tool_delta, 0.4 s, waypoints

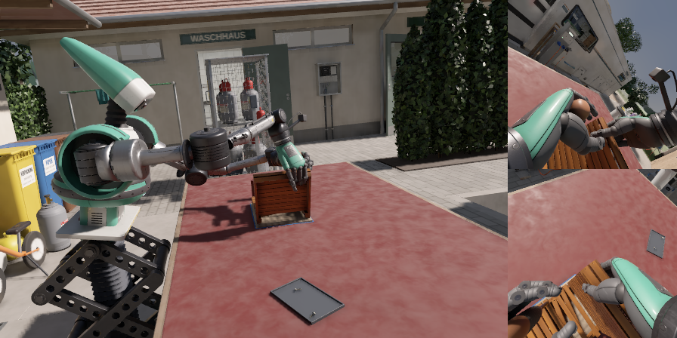R 117 314 1159, -1 88 47, 47 42 -78, 0, tips 27 49 123, 18 72 123, 4 55 127, -12 52 120, -28 102 103. L 138 273 1217, -8 3 -100, -100 0 8, 39, tips 13 -8 124, 21 -63 126, 4 -63 125, -13 -63 121, -29 -64 109. Base. Camera 481, -2 22 97, 100 9 0

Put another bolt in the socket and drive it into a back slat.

R501492504499499497500t495538475i503483497m501479490r500503501l500501500 L499501510499504499488t502476500i500500499m500500500r500500500l501500500 B500500500
